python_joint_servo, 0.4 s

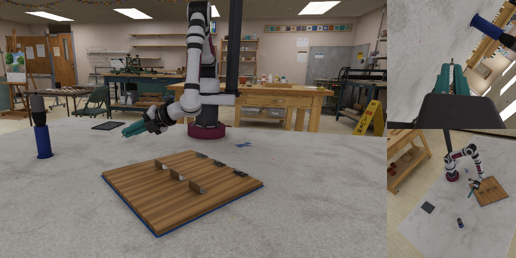R joints -1 52 110 -96 81 23, 340 -208 86, -12 -89 -44, 36 -45 82, 5. Camera 1015 151 295, -95 -20 -26, -21 98 2
arm.servo_j([-0.023, 0.913, 1.920, -1.680, 1.405, 0.404])
arm.gripper.move(0.005)

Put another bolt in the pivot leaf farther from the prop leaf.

arm.servo_j([-0.179, 0.941, 2.014, -1.851, 1.413, 0.167])
arm.gripper.move(0.007)
